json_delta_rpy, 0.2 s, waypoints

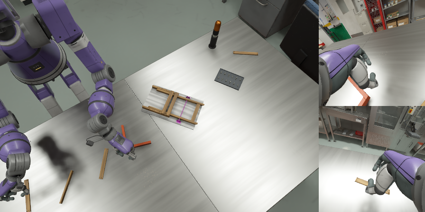R 480 -335 88, 33 -9 -94, -24 -97 0, 16, tips 17 25 106, 17 69 108, 6 44 74, -10 41 66. L 582 137 73, 26 -9 -96, -81 -56 -17, 15, tips 17 -26 106, 17 -68 108, 6 -43 75, -10 -40 66. Base. Camera 896 149 1100, -39 23 -89, 55 83 -3

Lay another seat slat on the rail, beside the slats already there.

{"right": {"position": {"x": -3.6, "y": -5.4, "z": -40.4}, "grip": 0.17, "thumb": {"thumb_x": 0.9, "thumb_y": 0.1, "thumb_z": 0.7}, "index": {"index_x": 1.0, "index_y": 0.0, "index_z": -0.7}, "middle": {"middle_x": 0.0, "middle_y": -0.4, "middle_z": -0.5}, "ring": {"ring_x": 0.0, "ring_y": 0.0, "ring_z": 0.1}}, "left": {"position": {"x": 0.3, "y": 0.5, "z": -0.6}, "rotation": {"roll": 0.6, "pitch": 0.3, "yaw": 0.1}, "thumb": {"thumb_x": 0.0, "thumb_y": 0.1, "thumb_z": 0.0}, "index": {"index_x": -0.1, "index_y": 0.0, "index_z": -0.1}, "middle": {"middle_x": 0.0, "middle_y": -0.1, "middle_z": -0.7}, "ring": {"ring_x": 0.0, "ring_y": -0.1, "ring_z": -0.8}}, "base": {"forward": 0.0, "left": -0.1, "turn_left": 0.0}}
